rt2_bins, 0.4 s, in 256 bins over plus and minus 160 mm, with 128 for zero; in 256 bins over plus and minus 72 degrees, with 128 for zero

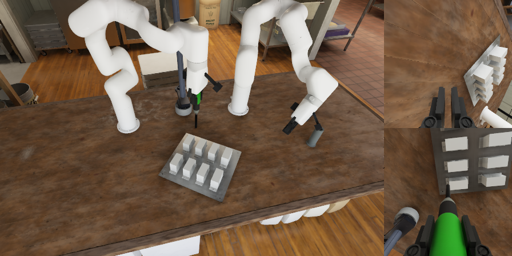R 277 9 1065, 0 0 -100, 73 -69 0, 34. L 391 436 890, 24 -63 -74, 33 -66 67, 8. Camera 989 -172 1624, -68 16 -71, 22 98 0

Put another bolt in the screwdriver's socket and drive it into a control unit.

0 116 120 81 128 128 136 255 106 170 129 134 152 169 229
